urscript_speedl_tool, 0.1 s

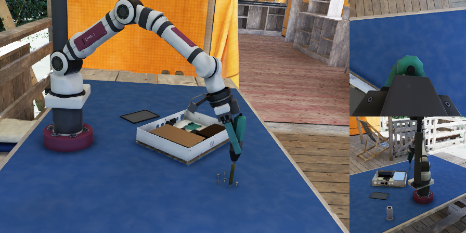R 212 422 916, 43 90 -9, -18 -1 -98, 34. Camera 557, 3 35 94, 100 -8 0

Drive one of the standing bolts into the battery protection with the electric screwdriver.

speedl(in_tool([0.000, -0.004, 0.007, 0.00, 0.00, 0.00]), a=5)
rq_move(254)
